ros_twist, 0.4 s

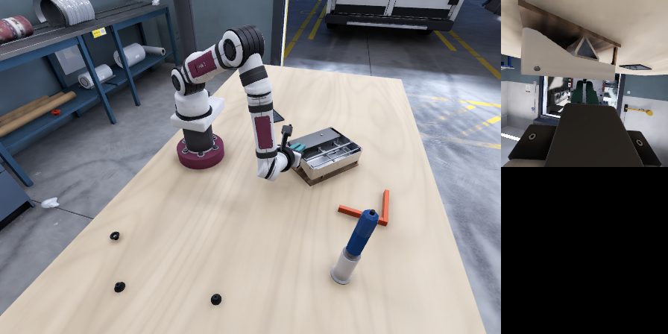R 355 36 90, 22 91 -34, -97 24 0, 6. Camera 400 -648 591, -23 71 -66, 95 30 0

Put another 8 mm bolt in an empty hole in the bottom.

twist: {linear: {x: 0.000, y: 0.000, z: -0.006}, angular: {x: 0.00, y: 0.00, z: 0.00}}
gripper: {position: 0.004}
